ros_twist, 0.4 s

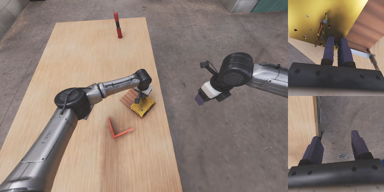R 451 -251 282, 0 0 -100, 46 -89 0, 60. L 579 21 59, 0 0 -100, 46 89 0, 12. Base. Head 2 62. Camera 224 2 706, 47 2 -88, 3 -100 0

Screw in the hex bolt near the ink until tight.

right_twist: {linear: {x: 0.000, y: 0.000, z: 0.000}, angular: {x: 0.00, y: 0.00, z: 0.00}}
right_gripper: {position: 0.060}
left_twist: {linear: {x: -0.001, y: 0.000, z: -0.002}, angular: {x: 0.00, y: 0.00, z: 2.17}}
left_gripper: {position: 0.012}
cmd_vel: {linear: {x: 0.000, y: 0.000}, angular: {z: 0.000}}
head: {pan: 0.00, tilt: 0.00}
